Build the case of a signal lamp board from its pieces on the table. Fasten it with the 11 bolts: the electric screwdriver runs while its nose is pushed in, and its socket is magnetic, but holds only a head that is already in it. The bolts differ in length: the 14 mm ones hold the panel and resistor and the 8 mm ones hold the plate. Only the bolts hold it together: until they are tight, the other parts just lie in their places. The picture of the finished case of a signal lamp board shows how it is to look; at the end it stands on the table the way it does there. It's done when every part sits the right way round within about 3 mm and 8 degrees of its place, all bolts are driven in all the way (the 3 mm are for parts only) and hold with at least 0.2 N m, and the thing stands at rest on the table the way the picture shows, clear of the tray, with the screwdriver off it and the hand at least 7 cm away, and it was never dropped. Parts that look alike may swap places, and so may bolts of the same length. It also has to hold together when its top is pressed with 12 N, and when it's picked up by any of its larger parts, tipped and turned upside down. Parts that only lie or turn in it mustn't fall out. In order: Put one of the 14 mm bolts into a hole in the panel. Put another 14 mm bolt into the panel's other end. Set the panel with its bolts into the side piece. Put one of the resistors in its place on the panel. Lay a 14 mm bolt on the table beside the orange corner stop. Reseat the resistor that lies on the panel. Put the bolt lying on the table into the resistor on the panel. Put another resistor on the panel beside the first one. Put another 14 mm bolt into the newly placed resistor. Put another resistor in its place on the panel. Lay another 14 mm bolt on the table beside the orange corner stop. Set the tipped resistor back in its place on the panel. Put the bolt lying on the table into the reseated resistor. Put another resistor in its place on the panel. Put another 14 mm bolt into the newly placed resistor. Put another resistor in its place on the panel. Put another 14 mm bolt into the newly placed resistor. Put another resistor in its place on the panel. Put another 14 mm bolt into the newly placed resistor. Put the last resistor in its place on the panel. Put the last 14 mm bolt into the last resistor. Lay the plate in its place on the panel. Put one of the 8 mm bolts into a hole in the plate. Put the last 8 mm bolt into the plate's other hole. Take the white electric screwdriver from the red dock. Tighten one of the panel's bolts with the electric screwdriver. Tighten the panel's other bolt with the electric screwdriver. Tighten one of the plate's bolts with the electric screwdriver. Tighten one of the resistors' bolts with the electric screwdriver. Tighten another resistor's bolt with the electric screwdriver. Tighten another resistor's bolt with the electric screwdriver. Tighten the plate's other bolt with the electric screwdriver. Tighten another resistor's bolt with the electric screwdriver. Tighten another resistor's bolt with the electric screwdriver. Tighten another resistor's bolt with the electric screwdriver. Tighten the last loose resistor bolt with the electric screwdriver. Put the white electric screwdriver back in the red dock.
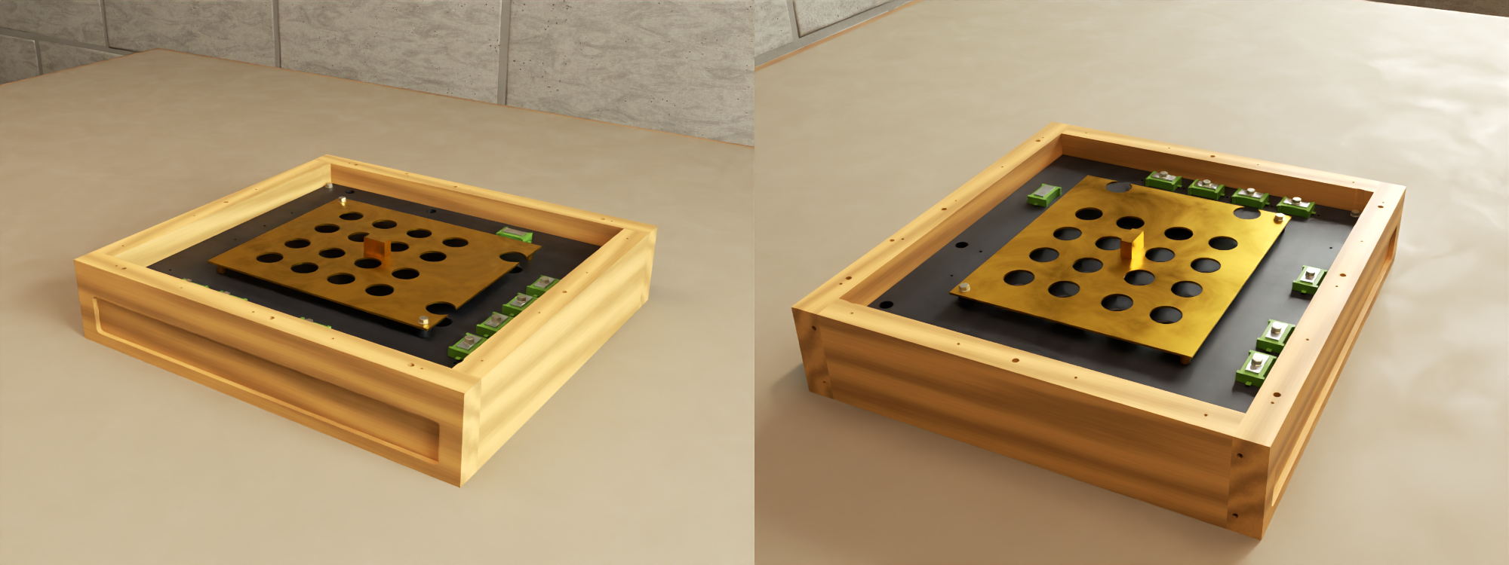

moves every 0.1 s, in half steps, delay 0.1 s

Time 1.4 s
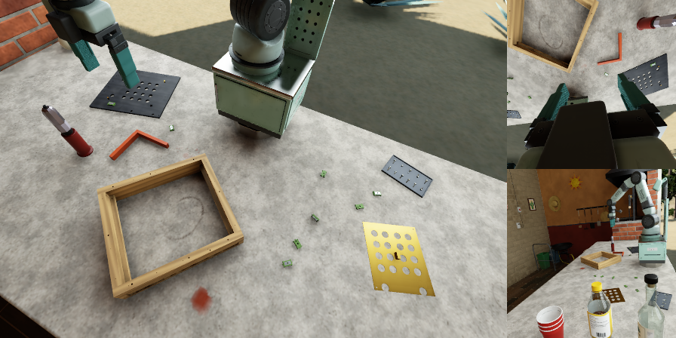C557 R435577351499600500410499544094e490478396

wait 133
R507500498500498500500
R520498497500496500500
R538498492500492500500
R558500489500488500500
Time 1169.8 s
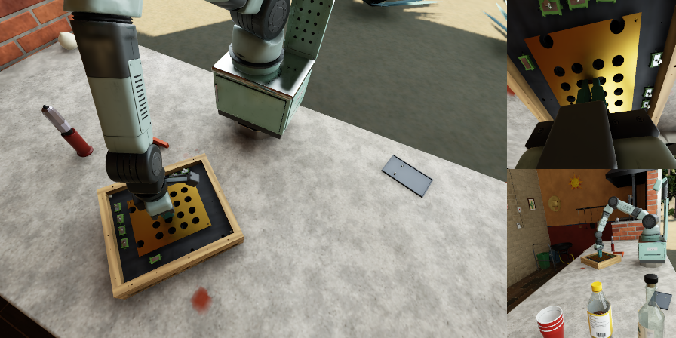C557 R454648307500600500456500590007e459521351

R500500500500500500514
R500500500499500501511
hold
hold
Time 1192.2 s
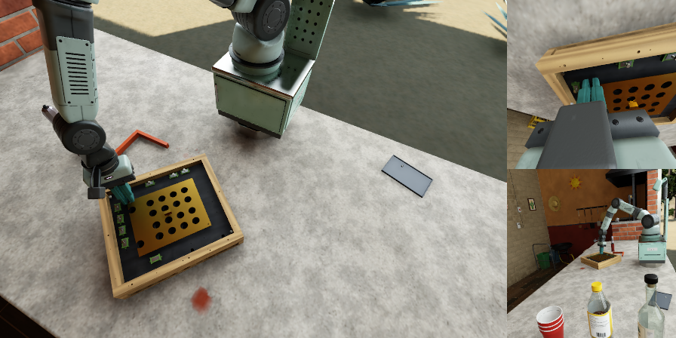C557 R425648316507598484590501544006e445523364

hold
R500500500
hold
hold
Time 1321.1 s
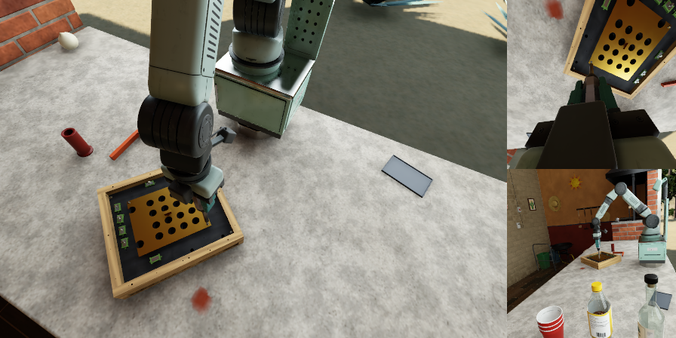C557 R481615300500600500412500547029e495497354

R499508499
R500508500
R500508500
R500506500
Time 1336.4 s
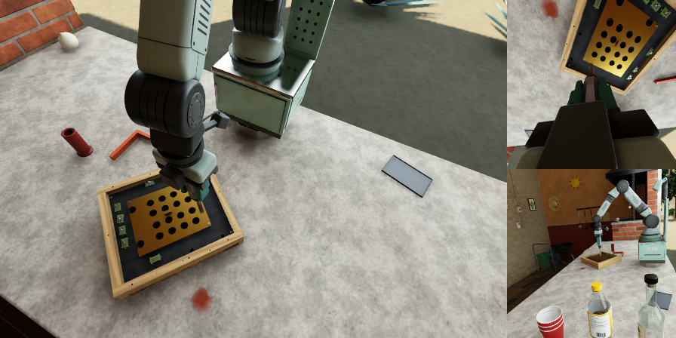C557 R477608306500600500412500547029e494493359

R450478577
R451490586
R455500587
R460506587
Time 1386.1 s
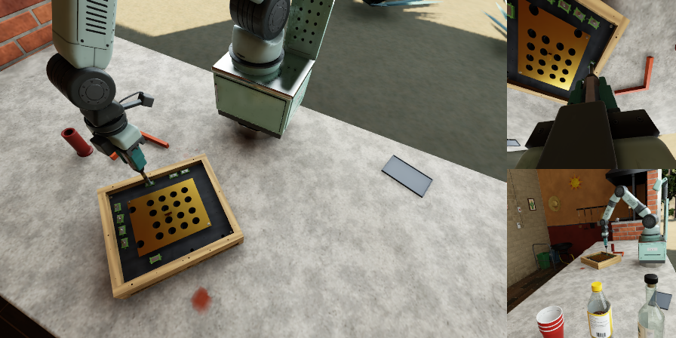C557 R436622329500600500412500547029e469499366

R501504501
R501498501
R500490500
R500484500
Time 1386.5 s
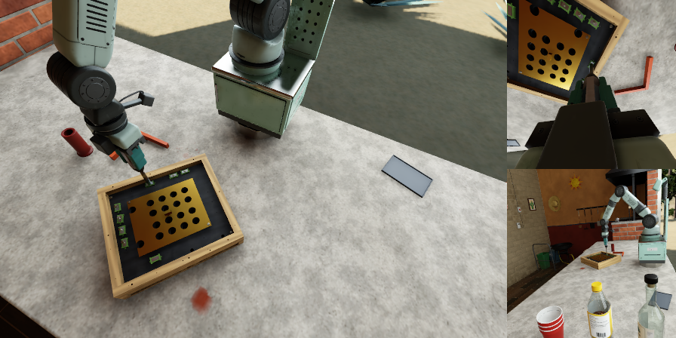C557 R436622329500600500412500547029e469498366

R501468499
R497454494
R485450475
R472452454
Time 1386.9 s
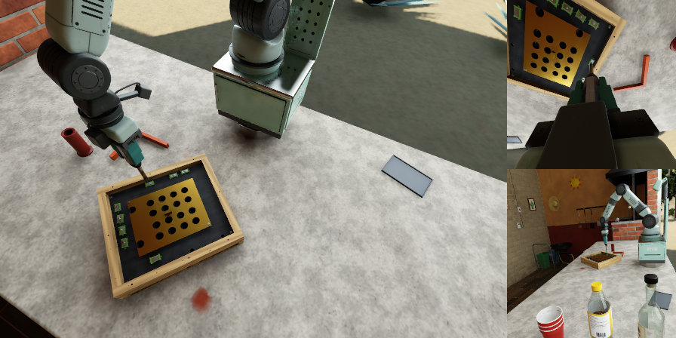C557 R436615328499600500412500547029e471495369

R466472443
R466496443
R475510459
R485514478
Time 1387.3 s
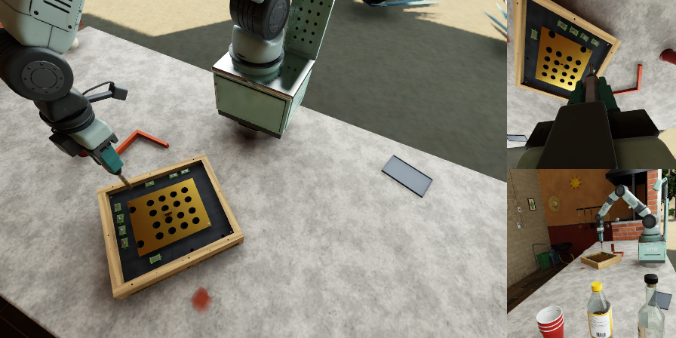C557 R429610317500600501412500547029e470499365

R493510490
R497506497
hold
hold
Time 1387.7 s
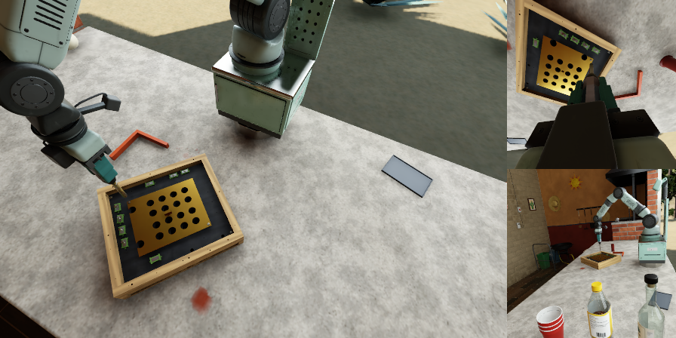C557 R427612314500600500412500547029e468502363

hold
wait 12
R500500497
R500504497
R500508497
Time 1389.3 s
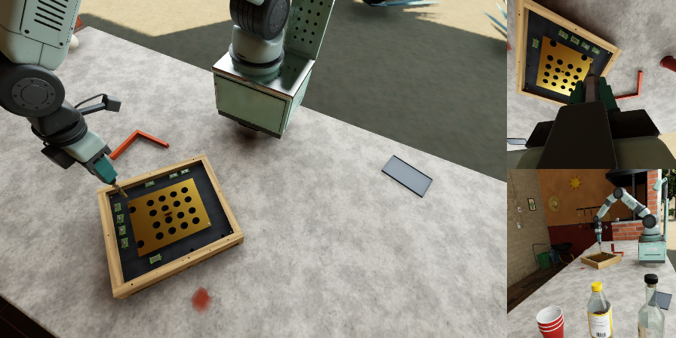C557 R427612314500600500412500547029e468502363

R499510499
R500508497
R500508497
R499508499
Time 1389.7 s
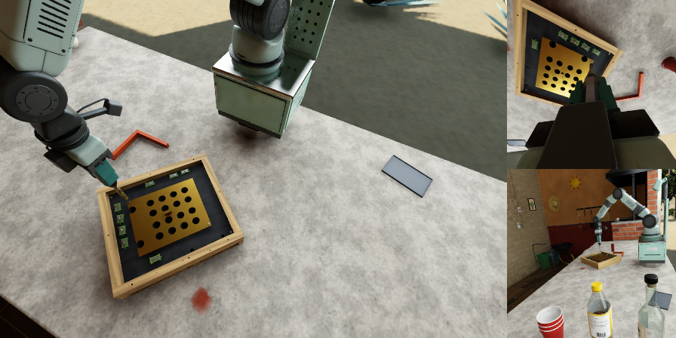C557 R427615313500600500412500547029e467503362

R499510499
R500510500
R500508500
R500506500
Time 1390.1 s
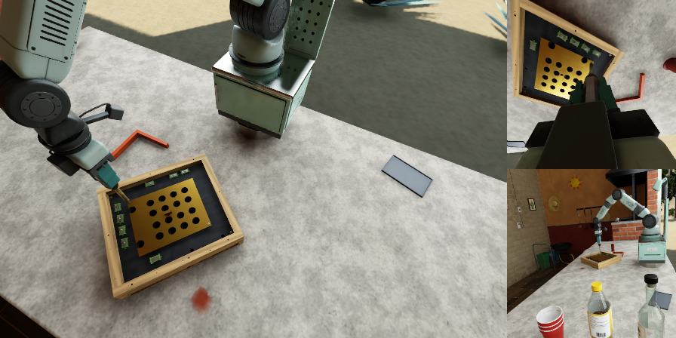C557 R427617313500600500412500547029e466505361

R500506500
R500506500
R500504500
R500502500
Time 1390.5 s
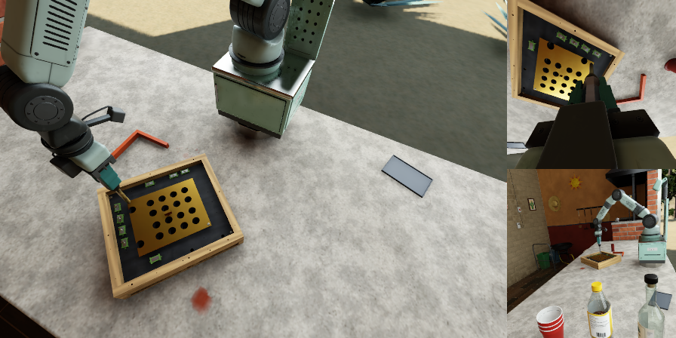C557 R427619313500600500412500547029e466505360

hold
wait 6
R500500500
R500502500
hold
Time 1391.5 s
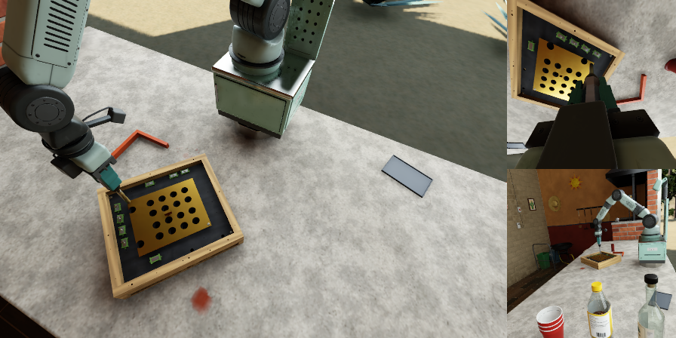C557 R427619313500600500412500547029e466506360

R500500500
R501500501
R501502501
hold
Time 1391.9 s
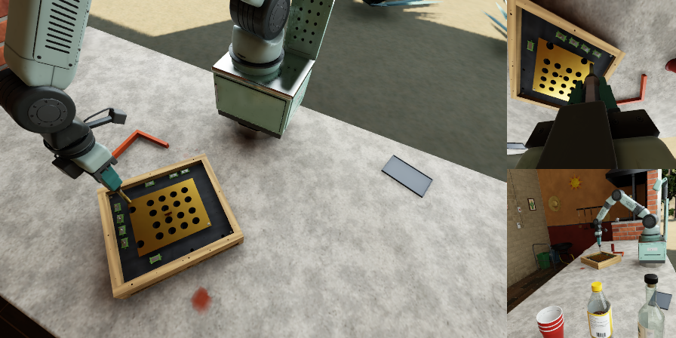C557 R427620313499600500412499547029e465506360

R501500501
R500502503
hold
R499500501
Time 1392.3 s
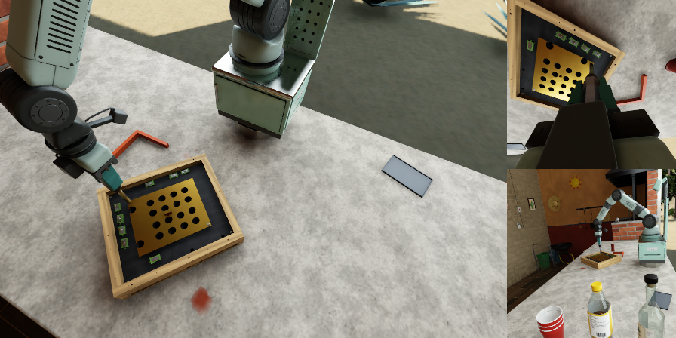C557 R427620314499600500412500547029e466506360

R499500499
hold
hold
R501502499
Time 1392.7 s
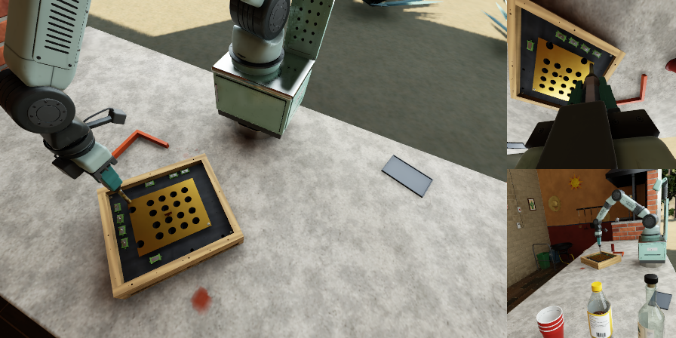C557 R427620313500600500412500547029e465506360

R501500499
hold
R501500501
hold
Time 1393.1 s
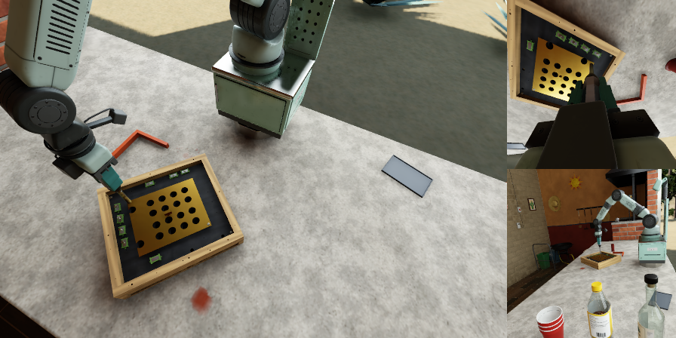C557 R427620313499600500412499547029e466506359

R500500500
hold
hold
hold
hold
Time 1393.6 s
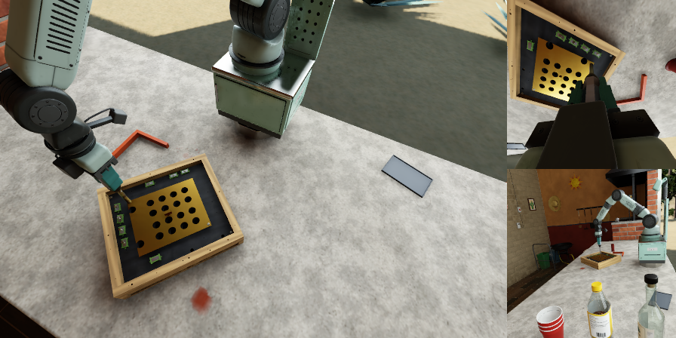C557 R427620313499600500412499547029e466506360

hold
hold
hold
hold
hold
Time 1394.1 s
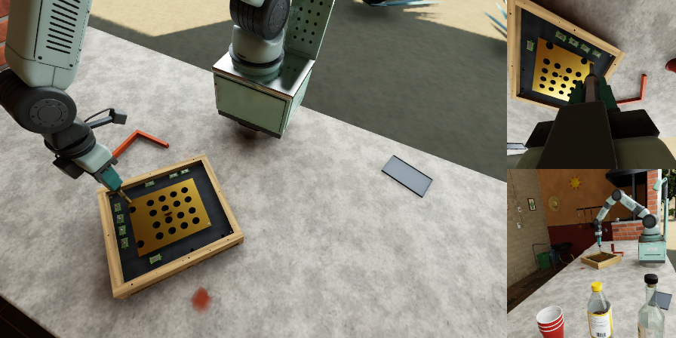C557 R427620313499600500412499547029e466506360

R500504500
R500506500
R500508500
hold
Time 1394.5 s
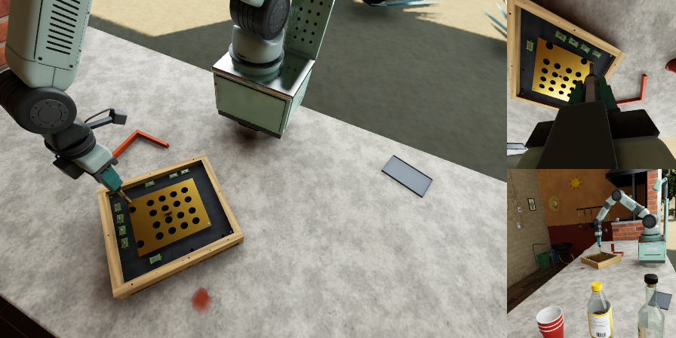C557 R427620313500600500412499547029e465506359

R500506500
R500508500
hold
hold
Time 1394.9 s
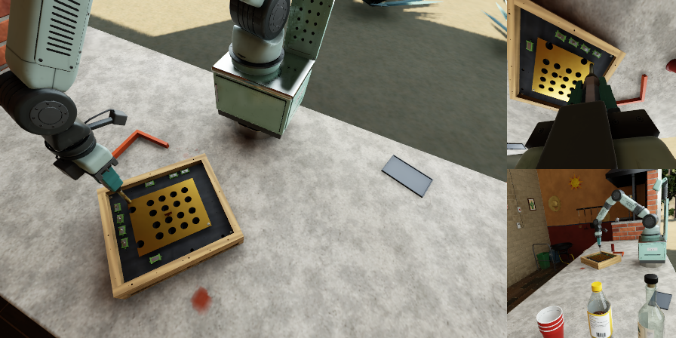C557 R427621313500600500412499547029e465506359

R500508500
hold
R500508500
hold
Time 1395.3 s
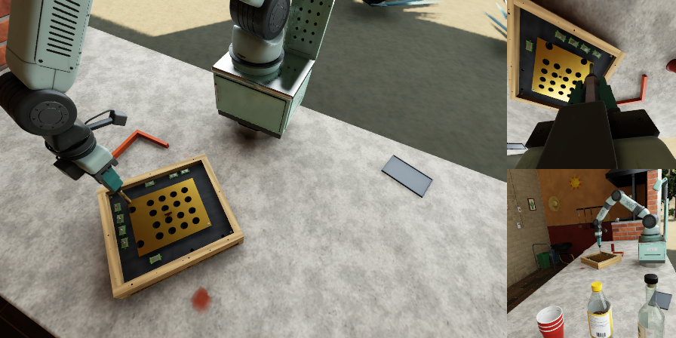C557 R427621313500600500412500547029e465507359

hold
R500508500
hold
R501508501
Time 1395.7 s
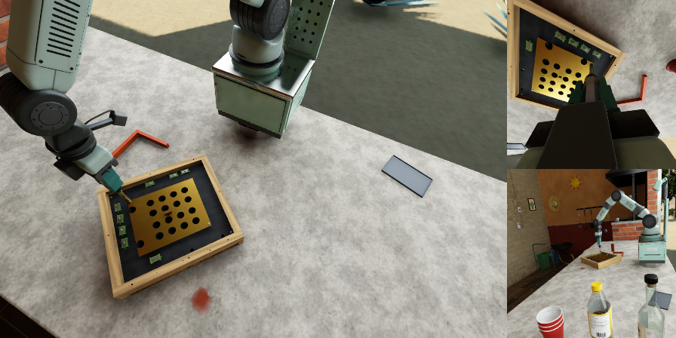C557 R427621313500600501412500547029e465507359

hold
R500508500
R500510500
hold
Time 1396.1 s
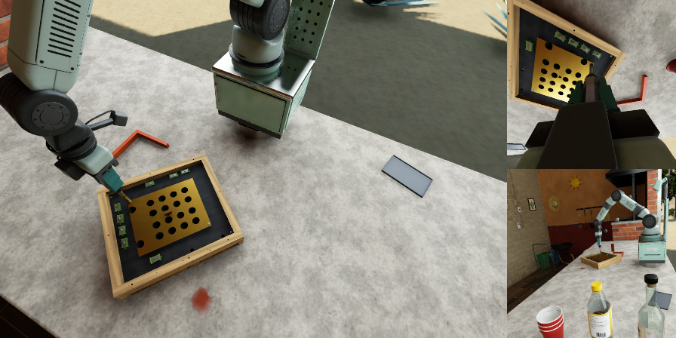C557 R427621313500600500412499547029e465507359

hold
hold
hold
hold
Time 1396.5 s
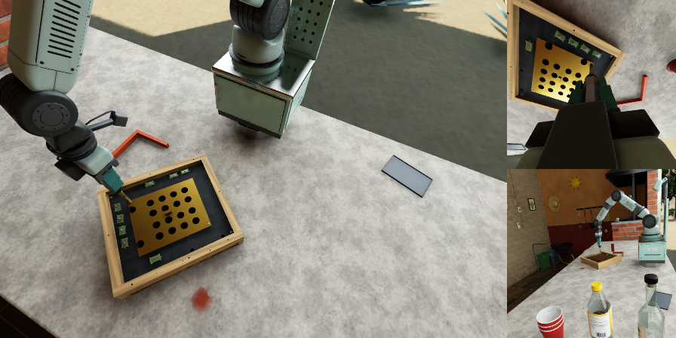C557 R427621313500600500412499547029e465507359

R500510500
hold
hold
hold
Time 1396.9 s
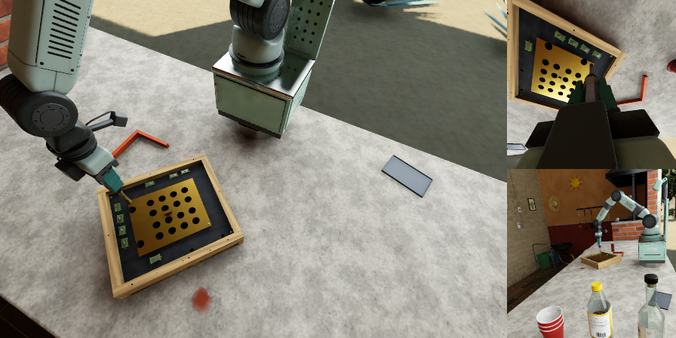C557 R427622313500600500412500547029e465507359

hold
hold
hold
hold
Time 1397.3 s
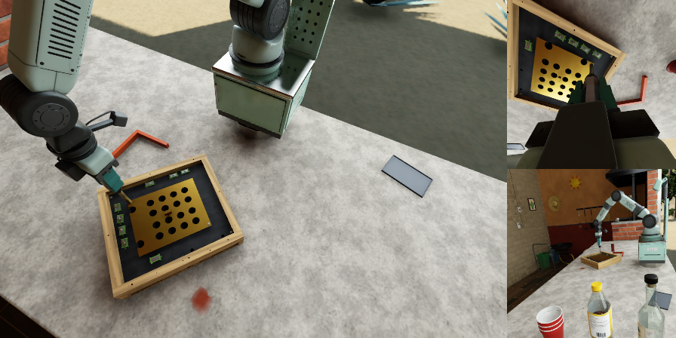C557 R427622313500600500411500546029e465507359

hold
hold
hold
hold
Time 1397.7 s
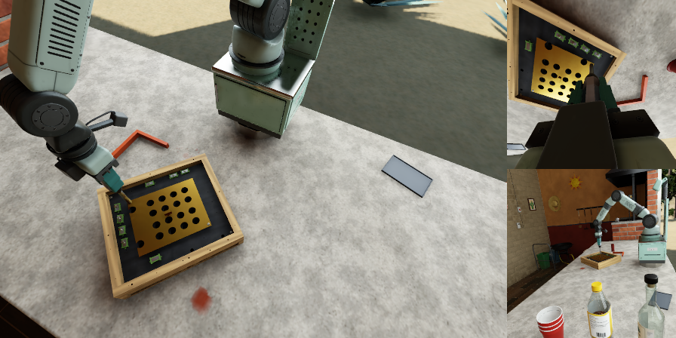C557 R427622313500600500412500547029e465507359

hold
hold
hold
hold
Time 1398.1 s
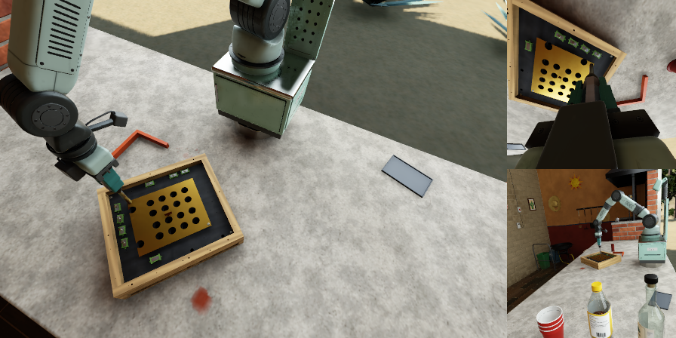C557 R427622313500600500412500547029e465507359

hold
hold
hold
hold
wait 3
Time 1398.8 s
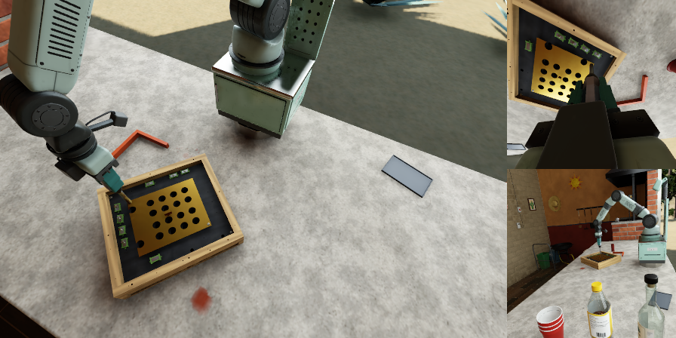C557 R427622313500600500412500547029e465507359

hold
hold
hold
hold
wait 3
